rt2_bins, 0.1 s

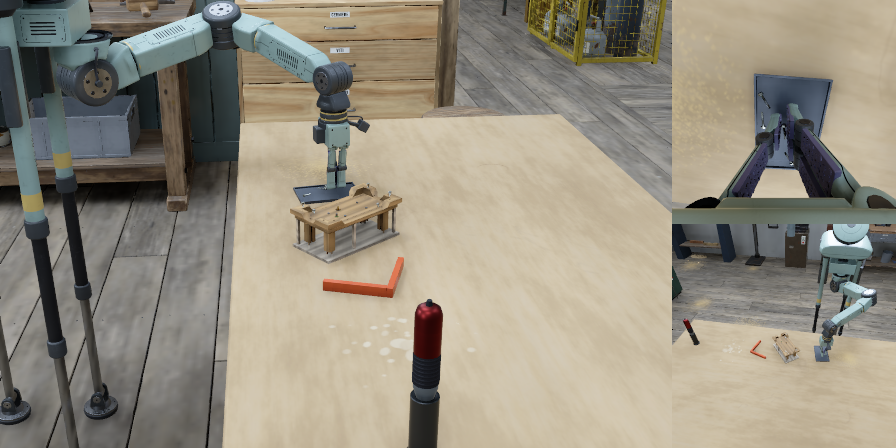R 791 -61 32, 2 0 -100, 26 -97 1, 6. Base. Camera 704 -1945 760, 4 91 -41, 100 -5 0

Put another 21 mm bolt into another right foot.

0 131 122 134 128 116 109 241 128 128 128
